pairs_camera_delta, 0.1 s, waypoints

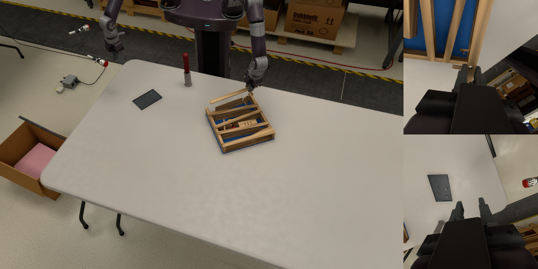R -457 -414 1813, 5 62 78, -76 -49 43, 38. L 253 -248 1741, -8 38 92, -41 -86 32, 19. Base. Camera 1372, -4 -62 -78

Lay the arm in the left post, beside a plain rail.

R: position x=+0 y=+0 z=-1 rotation rx=+0.1 ry=-0.1 rz=+0.1 | L: position x=+1 y=+1 z=+0 rotation rx=-0.3 ry=+0.5 rz=-0.3 grip=-19 | base forward=-17 left=-21 turn_left=+0.0
